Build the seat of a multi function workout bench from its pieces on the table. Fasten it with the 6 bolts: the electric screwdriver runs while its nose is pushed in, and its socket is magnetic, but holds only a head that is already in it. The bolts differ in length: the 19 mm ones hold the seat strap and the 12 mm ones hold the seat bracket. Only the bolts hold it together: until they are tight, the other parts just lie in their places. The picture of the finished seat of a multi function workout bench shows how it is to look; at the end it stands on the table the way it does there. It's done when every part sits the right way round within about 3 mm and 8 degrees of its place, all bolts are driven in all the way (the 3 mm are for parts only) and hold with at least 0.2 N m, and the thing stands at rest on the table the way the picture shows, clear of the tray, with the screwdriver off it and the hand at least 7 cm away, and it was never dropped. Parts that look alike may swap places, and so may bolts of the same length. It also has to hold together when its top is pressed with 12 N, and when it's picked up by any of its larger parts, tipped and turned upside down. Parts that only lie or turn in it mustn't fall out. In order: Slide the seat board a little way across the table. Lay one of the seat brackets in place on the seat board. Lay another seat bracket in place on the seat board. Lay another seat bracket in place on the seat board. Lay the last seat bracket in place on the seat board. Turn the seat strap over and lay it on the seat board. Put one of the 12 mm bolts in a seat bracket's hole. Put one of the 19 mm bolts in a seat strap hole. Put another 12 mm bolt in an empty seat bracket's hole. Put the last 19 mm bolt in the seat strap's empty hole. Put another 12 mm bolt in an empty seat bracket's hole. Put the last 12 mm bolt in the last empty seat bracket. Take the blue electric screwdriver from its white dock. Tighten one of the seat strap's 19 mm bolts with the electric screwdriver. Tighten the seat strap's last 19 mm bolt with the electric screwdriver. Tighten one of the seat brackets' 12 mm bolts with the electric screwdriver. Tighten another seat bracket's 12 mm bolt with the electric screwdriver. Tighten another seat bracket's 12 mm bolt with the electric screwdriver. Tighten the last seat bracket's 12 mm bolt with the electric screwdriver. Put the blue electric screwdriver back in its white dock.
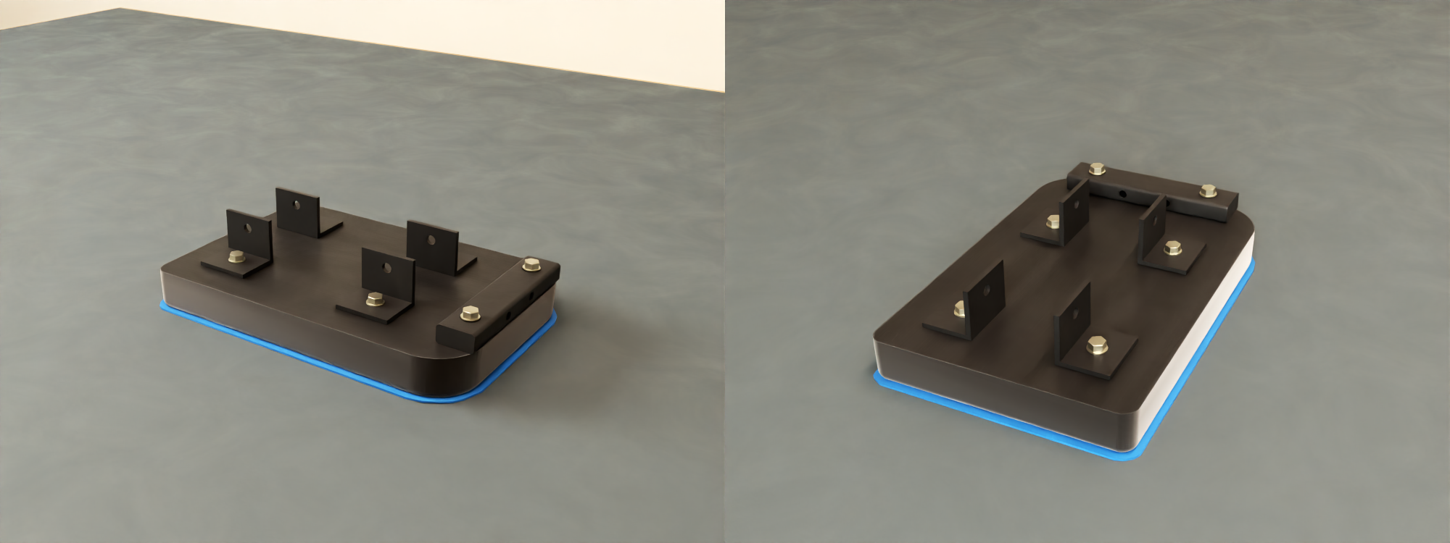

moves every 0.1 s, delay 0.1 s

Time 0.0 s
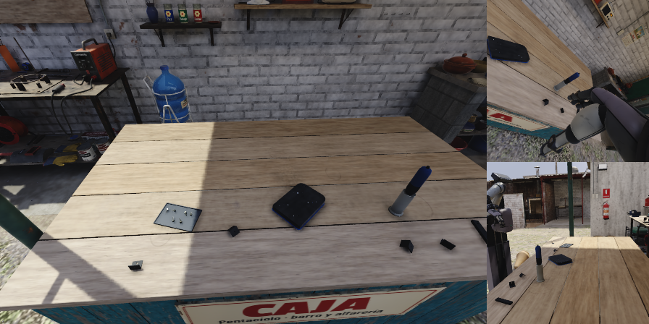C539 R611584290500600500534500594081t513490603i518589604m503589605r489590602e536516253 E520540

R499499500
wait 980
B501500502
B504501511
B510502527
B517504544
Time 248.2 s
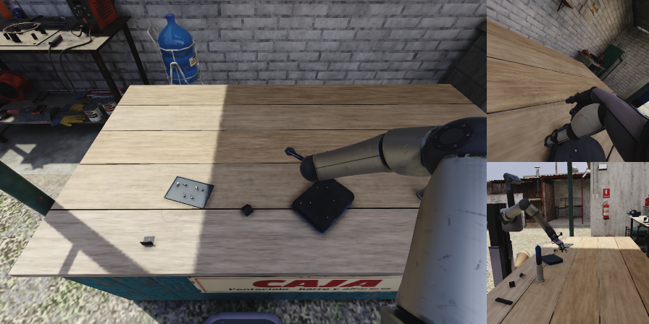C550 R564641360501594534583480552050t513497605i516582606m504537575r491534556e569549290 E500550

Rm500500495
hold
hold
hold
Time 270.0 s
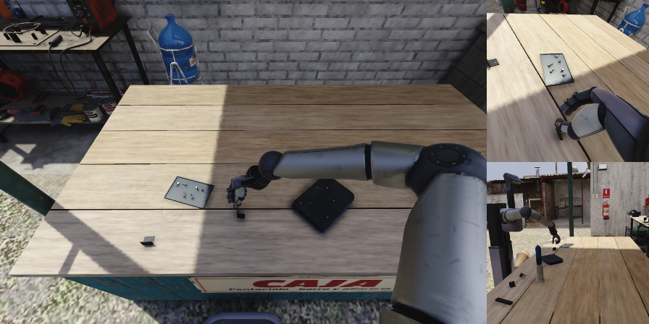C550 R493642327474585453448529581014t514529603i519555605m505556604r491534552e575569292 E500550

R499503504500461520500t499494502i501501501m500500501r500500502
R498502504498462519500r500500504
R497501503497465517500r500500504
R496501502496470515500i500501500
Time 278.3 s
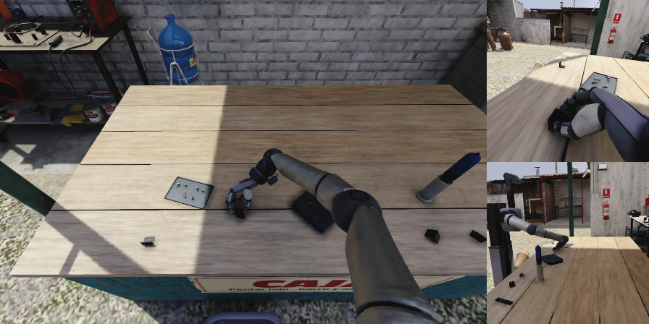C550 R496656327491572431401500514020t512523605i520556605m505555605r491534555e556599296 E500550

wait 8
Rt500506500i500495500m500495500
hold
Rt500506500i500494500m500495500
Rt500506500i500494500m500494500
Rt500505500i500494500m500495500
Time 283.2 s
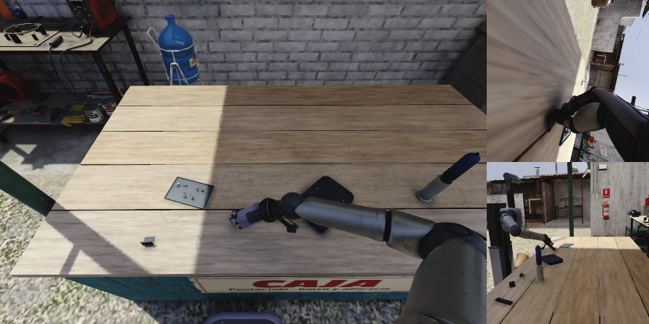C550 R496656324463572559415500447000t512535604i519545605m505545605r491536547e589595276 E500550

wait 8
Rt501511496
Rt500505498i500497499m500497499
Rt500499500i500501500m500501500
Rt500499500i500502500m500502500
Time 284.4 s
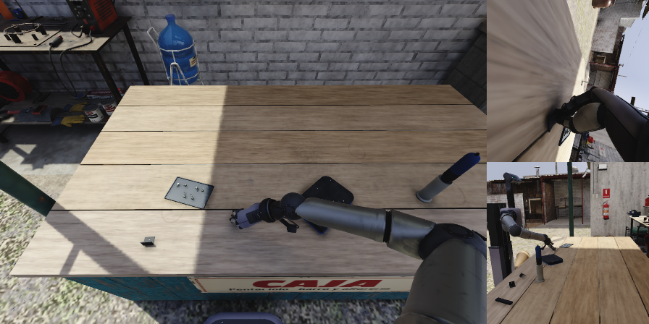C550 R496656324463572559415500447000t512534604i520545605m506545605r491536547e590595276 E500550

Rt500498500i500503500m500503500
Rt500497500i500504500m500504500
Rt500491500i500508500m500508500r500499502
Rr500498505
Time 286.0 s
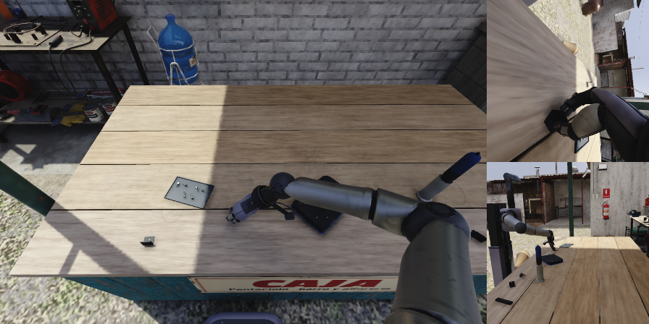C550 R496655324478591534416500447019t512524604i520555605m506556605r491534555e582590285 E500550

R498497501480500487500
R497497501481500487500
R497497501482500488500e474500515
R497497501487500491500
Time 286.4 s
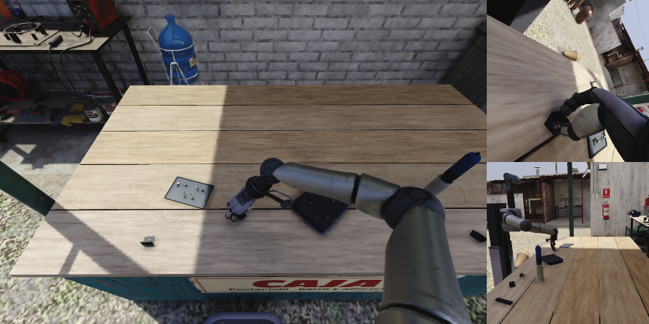C550 R496655324492599512415500447019t512524604i520555605m506556605r491534555e574588292 E500550

R498498500
R499499499497500498500
hold
hold
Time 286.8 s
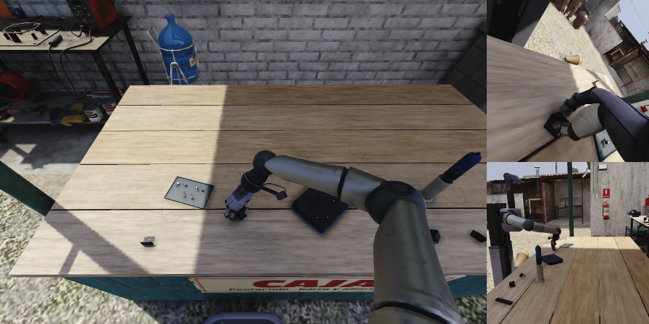C550 R496654324500600500415500447019t512524604i520555605m506556605r491534555e569588294 E500550

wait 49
R498502499500498499500
R497505499500496499500
R497506499
hold
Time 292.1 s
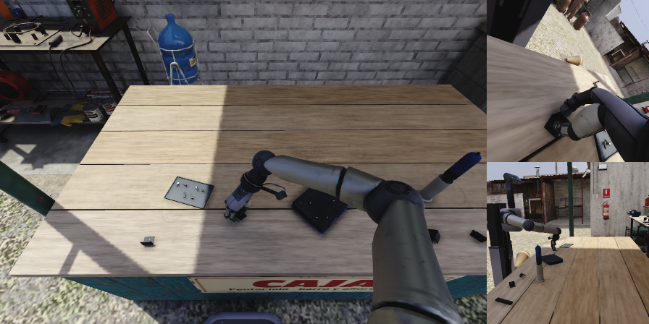C550 R496655324500600500416500445019t512524604i520555605m506556605r491534555e568589295 E500550

hold
hold
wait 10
Rt500505500i500495500m500495500
hold
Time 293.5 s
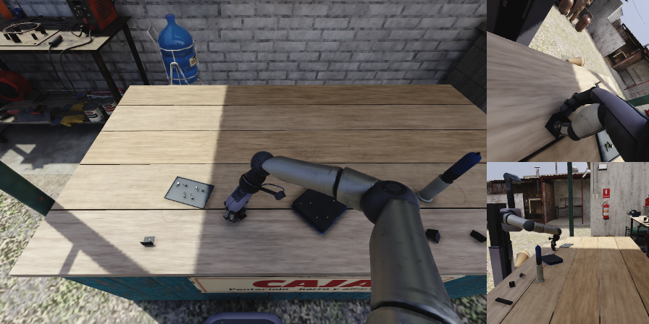C550 R496656324500600500417500444018t512524604i520554605m506555605r491534555e568589295 E500550

Ri500495500m500495500
Rt500504500i500494500m500495500
Rt500504500i500495500m500495500
Rt500504500i500494500m500495500
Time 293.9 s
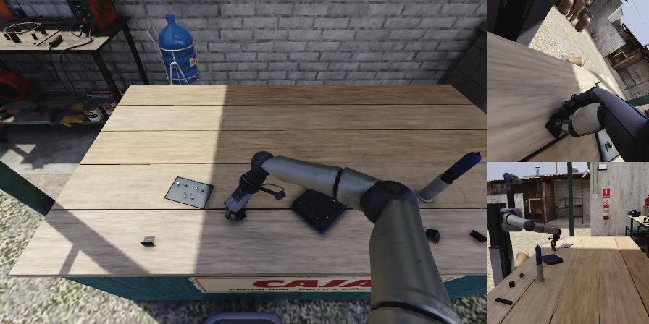C550 R496656324500600500417500444005t512530604i520547606m506548605r491534555e568589295 E500550

Rt500504500i500494500m500495500
Rt500504500m500495500
R500495499t500502499i500498499m500499499
R500487499t501506497i499497498m499498498r500500499
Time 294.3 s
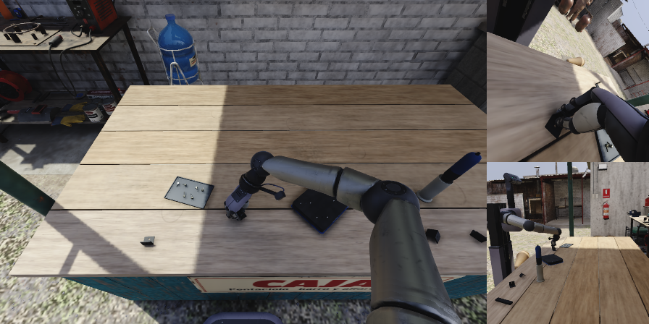C550 R496656324500600500417500444000t512531605i520543606m506544606r491534555e568589295 E500550

R501479500t501511496i498495498m499496497r500500497
R500474500t502512496
R500476499500499500500i499495498
R499484499i499494497m500495497r500500498
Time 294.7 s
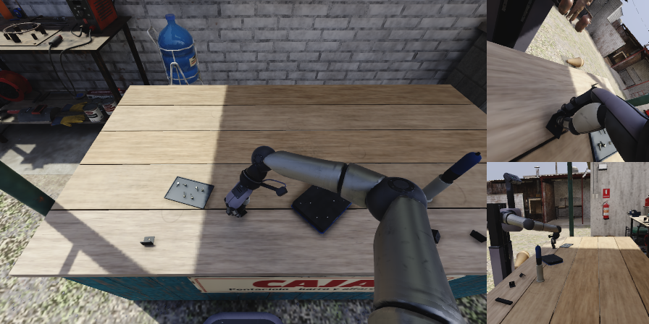C550 R496650324500600500417500444000t512533604i520544606m505544605r491534552e569586295 E500550

R499492499t501510496r500500498
Rr500500498
Ri498495498m499495498r500500498
Rr500501498
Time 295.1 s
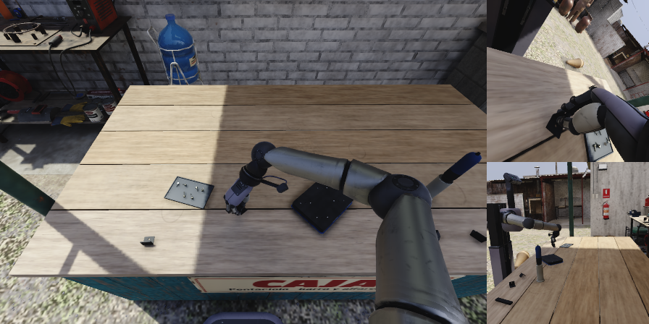C550 R496647324500600500418500443000t512533604i520543605m506544605r491534550e569584295 E500550

Rr500501498
Ri499494498r500501498
hold
Rr500501499
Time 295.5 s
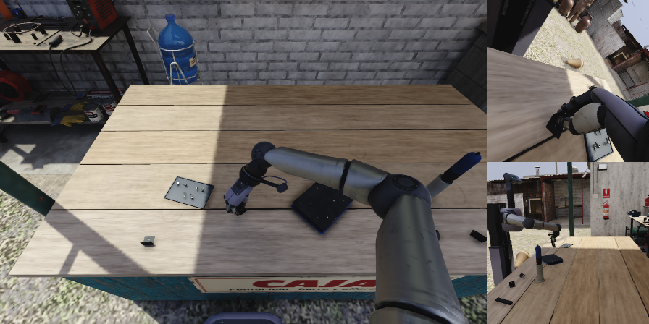C550 R496647324500600500418500443000t512533604i520544605m505544605r491535548e569584295 E500550

hold
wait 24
Rt502510497
hold
Rm500495497
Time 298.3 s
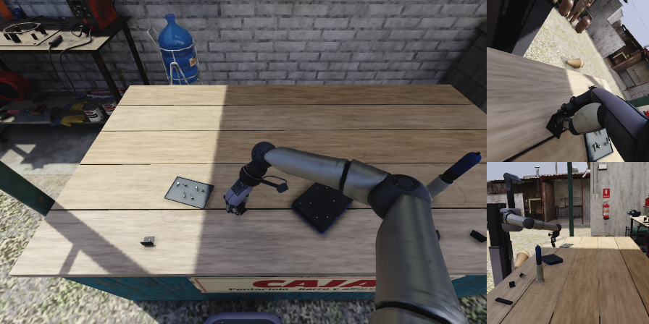C550 R496647324500600500418500443000t512533604i520543605m505544605r491536547e569584295 E500550

hold
hold
hold
hold
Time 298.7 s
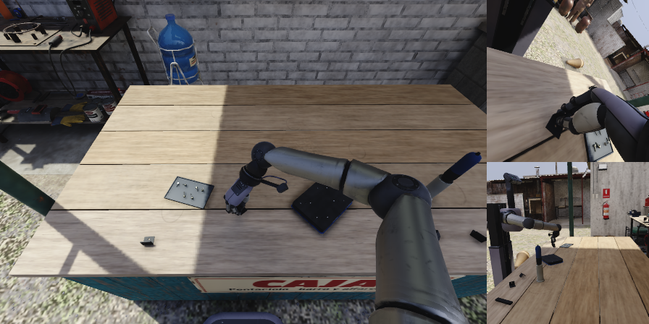C550 R496647324500600500418500443000t513533604i520543605m506544605r491536547e569584295 E500550

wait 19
Rt501511496
Rm499496498
hold
Rm499495498
hold
hold
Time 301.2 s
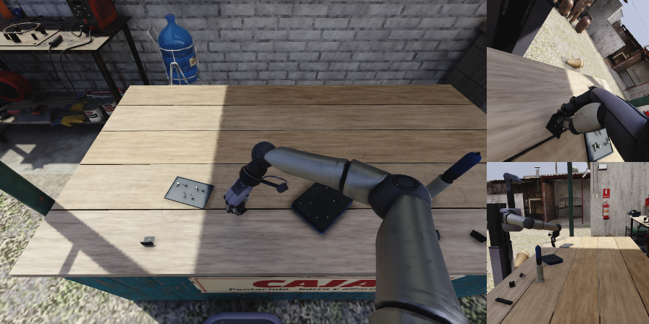C550 R496647324500600500418500443000t512533604i520543605m505544605r491536547e569584295 E500550

hold
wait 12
Rm500495497
hold
hold
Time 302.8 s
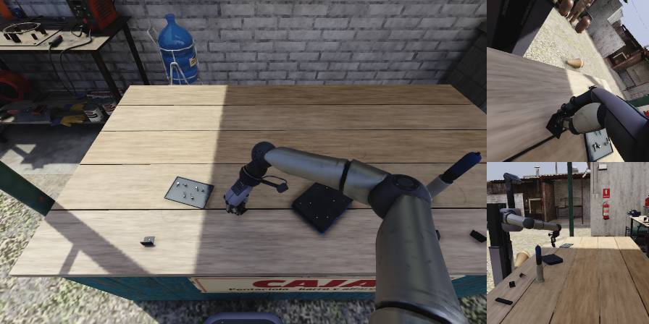C550 R496647324500600500418500443000t512533604i520543605m505544605r491536547e569584295 E500550

hold
hold
hold
hold
hold
hold
hold
hold
hold
Rt502511496
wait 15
R507499499500506501500
R519498499500514501500
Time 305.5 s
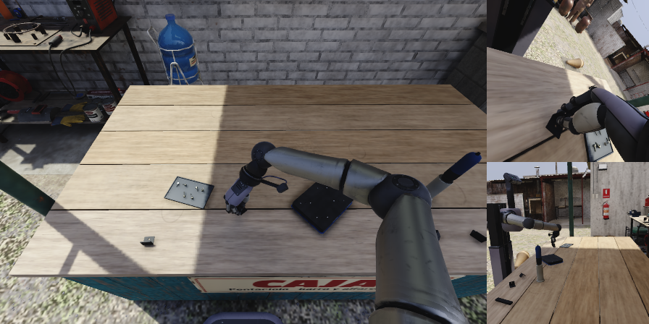C550 R496647324500600500417500444000t513533604i520543605m506544605r491536547e570584295 E500550

R534497499500524501500e541497476
R544495499500531501500
R550495498499535501500
R553495497499537501500
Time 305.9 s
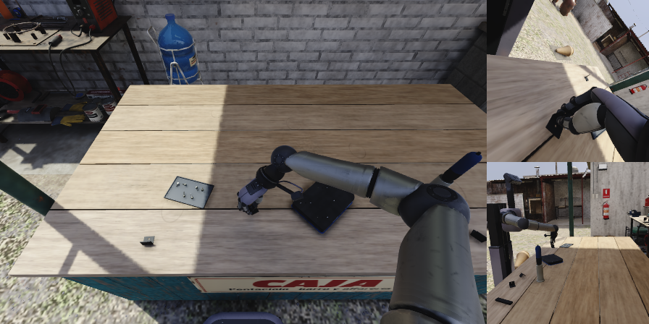C550 R507646323499600500406499467000t513533604i520543605m506544605r491536547e580583289 E500550

R553495497499538502500
R553494498500538502500m499496498
R552495498500538501500
R552496500500537501500
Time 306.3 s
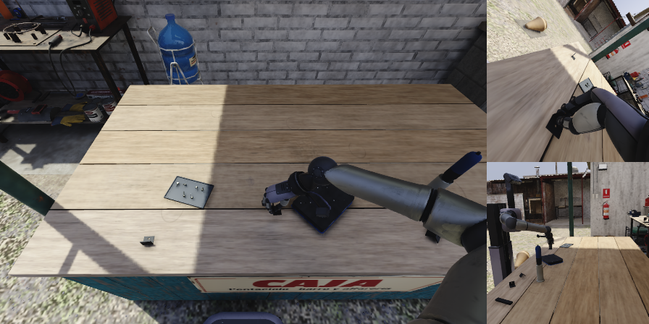C550 R527644323497600501401497515000t513533604i520543605m505544605r491536547e598578269 E500550

R551496500500537501500m500495498
R551496499501537501500
R550495498501537501500
R550495498501536501500
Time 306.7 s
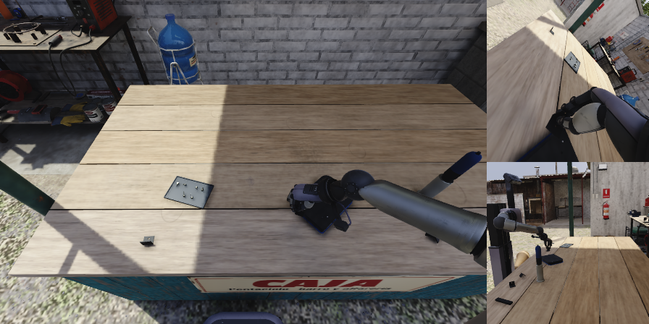C550 R544643322497600503416496554000t513533604i520543605m506544605r491536547e605577252 E500550

R544496498501532501500
R536500498501527500500
R524505499501519500500
R514510500500511500500
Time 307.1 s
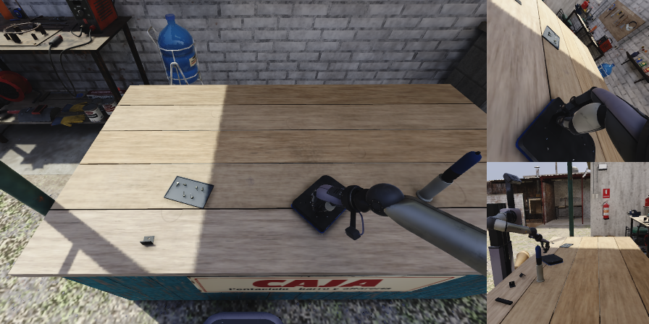C550 R557643322497600505438494578000t513533604i520543605m506544605r491536547e607577240 E500550

R506512501
R502512501
R500509501
R499506500
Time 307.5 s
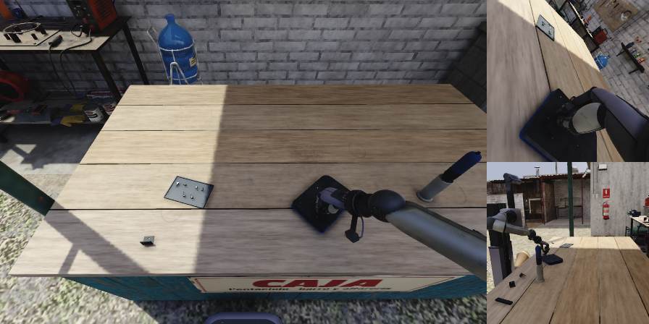C550 R559646322497600505441494581000t513533604i520543605m506544605r491536547e607577241 E500550

R499504500
hold
hold
hold
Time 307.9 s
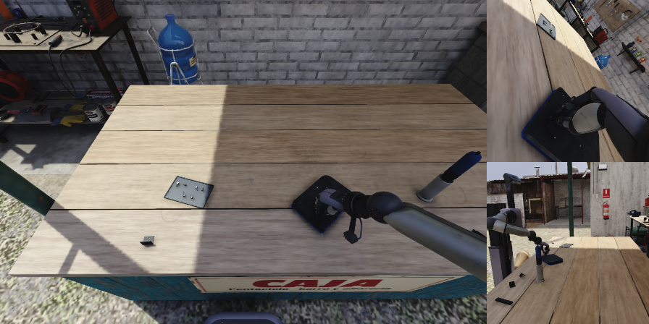C550 R559648322497600505441494581000t513533604i520543605m506544605r491536547e607578241 E500550

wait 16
Rm499495497
hold
hold
hold
hold
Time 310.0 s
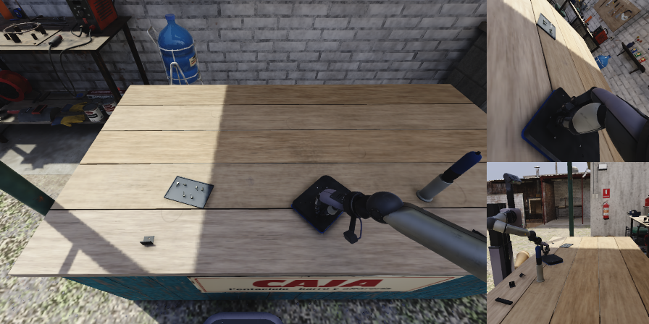C550 R559648322497600505441494581000t513533604i520543605m505544605r491536547e607578241 E500550

hold
hold
hold
hold
hold
hold
hold
hold
hold
hold
Rt501511496
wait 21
Ri498494498
hold
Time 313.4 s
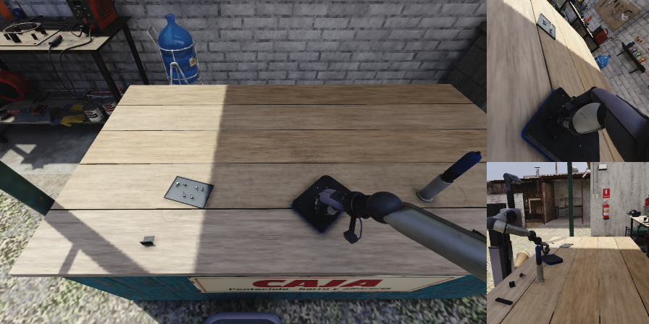C550 R559648322497600505441494581000t512533604i520543605m505544605r491536547e607578241 E500550

hold
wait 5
Rm500496498
hold
hold
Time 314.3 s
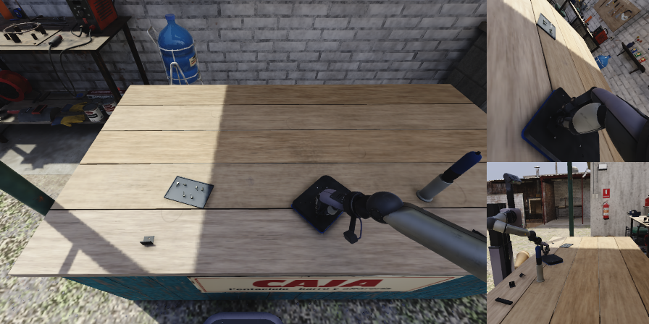C550 R559648322497600505441494581000t512533604i520543606m505544605r491536547e607578241 E500550

hold
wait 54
Ri499493497
hold
Rt501511496
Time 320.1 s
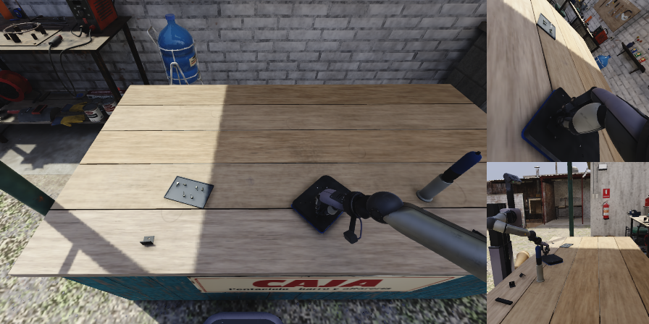C550 R559648322497600505441494581000t512533604i520543606m505544605r491536547e607578241 E500550

hold
hold
hold
hold
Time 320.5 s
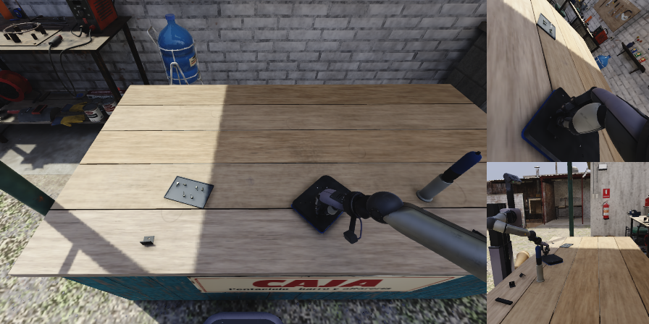C550 R559648322497600505441494581000t512533604i521542605m505545605r491536547e607578241 E500550

hold
hold
hold
hold
Rt502511496
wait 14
R499501501500501499500
R499502502500501498500
R499504502499501497500
R499505501499500496500t503511496
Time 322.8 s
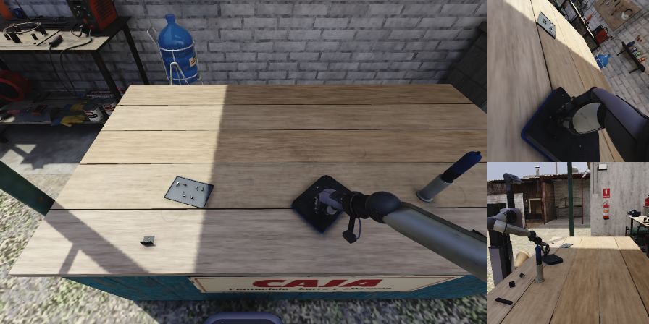C550 R559648322499600505442495581000t512533604i521542605m505545605r491536547e607578242 E500550

R498504500
R498503499
R498502498
R499501498
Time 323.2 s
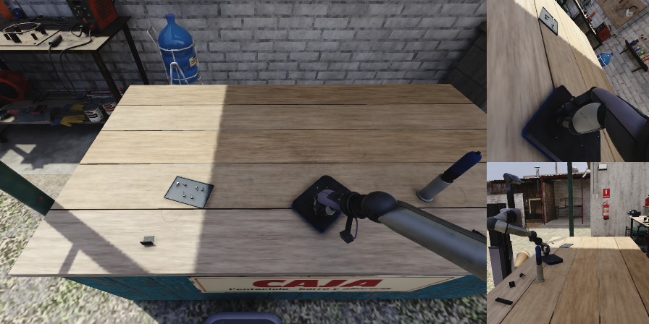C550 R559650322501600504442497581000t513533604i521543605m505545605r491536547e607578243 E500550

R500500499
hold
Rt502511496
R500500501
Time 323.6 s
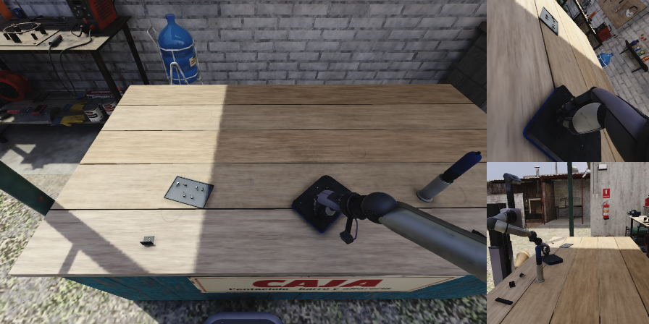C550 R559650322501600504442497581000t513533604i521543605m505545605r491536547e607578243 E500550

R499500501
R498499501i497493497
hold
R498498499
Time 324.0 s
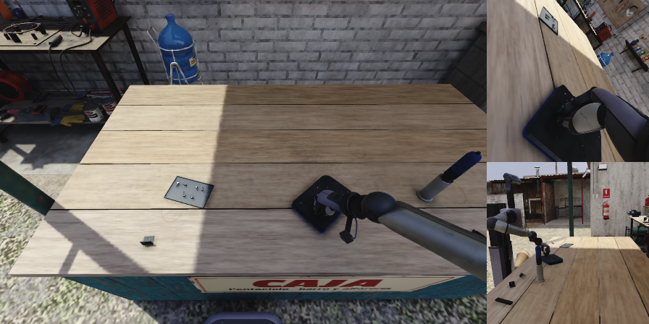C550 R559650322501600504442498581000t513533604i520543605m505545605r491536547e607578243 E500550

Ri498494498
R499499498
hold
R500500498
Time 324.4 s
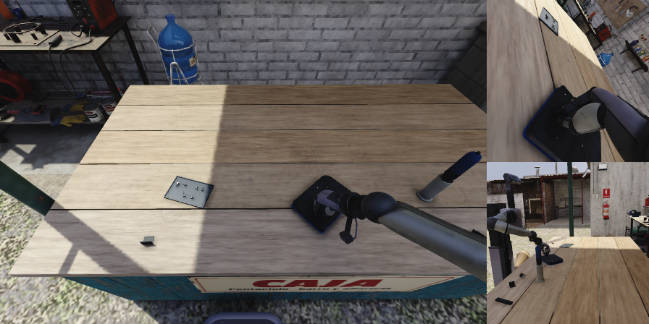C550 R559650322501600504442497581000t512533604i519543606m505545605r491536547e607578243 E500550

R501500500
R501500501500500501500
R501500502500500502500
R499500502500499502500
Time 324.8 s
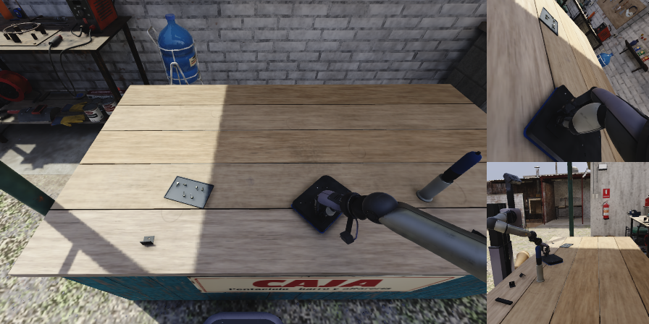C550 R559650322500600504442497581000t513534604i519544606m505545605r491536547e607578243 E500550

R498500502500499502500
R497500501500499502500t501511496
R497500499500499503500
R498500497i499494497
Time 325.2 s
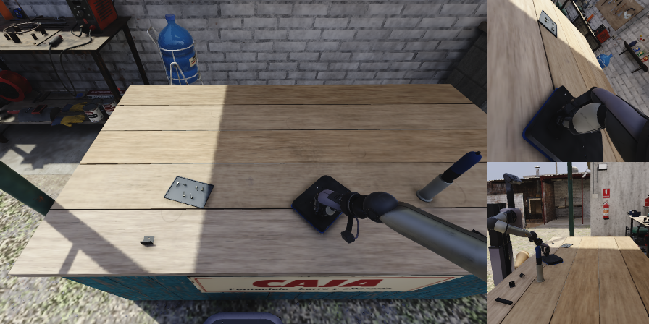C550 R559650323498600504441496581000t512534604i519543606m505545605r491536547e607578243 E500550

R500500497500499502500
R501500497500499502500
R502500499499499502500
R502501501499499502500
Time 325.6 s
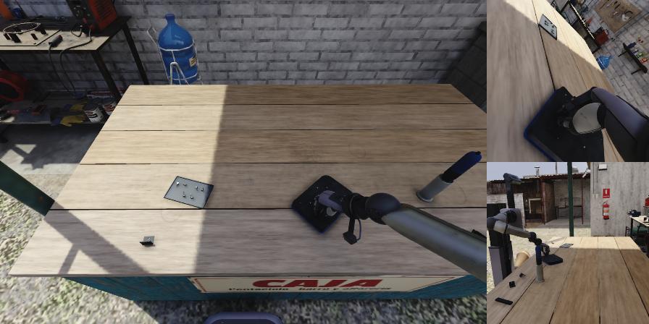C550 R559650322495600504440494580000t512534604i519544605m505545605r491536547e607578242 E500550

R502501502500499502500
R501501503500499503500t502510496
R499501503
R498500502500499502500
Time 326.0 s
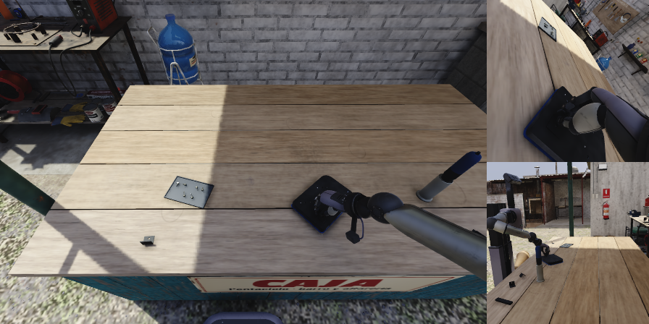C550 R559650323492600503439492579000t513534604i519544605m505544605r491536547e607578243 E500550

R498500501500499502500
R498500499500498502500
R499500499
R500500499
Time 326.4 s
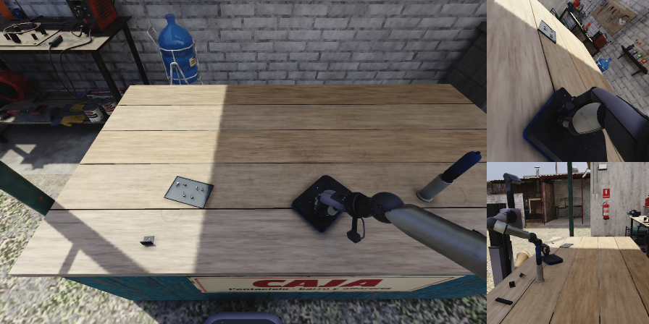C550 R559650322490599503438491578000t512534604i519544605m505544605r491536547e607578243 E500550

hold
hold
hold
hold
Rt501510496
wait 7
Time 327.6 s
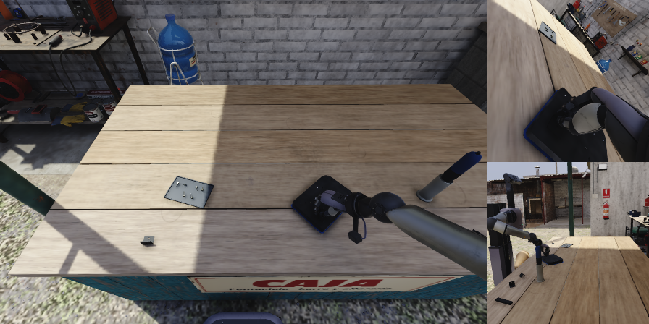C550 R559650322489599503438491578000t512534604i519544605m505544605r491536547e607578243 E500550

hold
hold
hold
hold
hold
hold
hold
hold
hold
Rt500510497
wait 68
Rt501510496
hold
hold
hold
hold
hold
hold
hold
hold
hold
hold
hold
hold
hold
hold
hold
hold
hold
hold
hold
hold
hold
hold
hold
Rm500495498
hold
hold
hold
hold
hold
hold
hold
hold
hold
hold
Ri499494498
hold
Rt501509497
hold
hold
Rm499495497
hold
hold
hold
hold
hold
Rm499495498
hold
hold
hold
hold
hold
hold
hold
hold
hold
hold
hold
hold
hold
hold
hold
R499500499502501499500i498493497
